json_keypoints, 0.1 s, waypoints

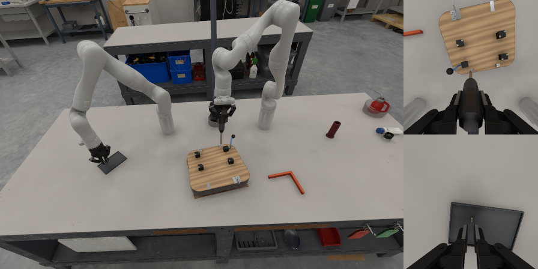R 332 -669 48, 0 0 -100, -84 55 0, 11. L 287 13 280, 2 -1 -100, 0 -100 1, 30. Camera 1043 -77 929, -71 -2 -71, 2 100 -5
{"right": {"points": [331.7, -669.3, 167.9, 344.8, -677.9, 47.9, 318.9, -661.0, 47.8]}, "left": {"points": [285.1, 13.4, 400.1, 287.0, -12.5, 280.2, 287.1, 38.0, 280.0]}}

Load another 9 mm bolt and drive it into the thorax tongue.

{"right": {"points": [330.3, -668.6, 155.2, 343.6, -676.4, 35.2, 317.5, -659.9, 35.2]}, "left": {"points": [284.0, 13.1, 388.8, 285.9, -7.2, 268.9, 285.9, 32.4, 268.8]}}
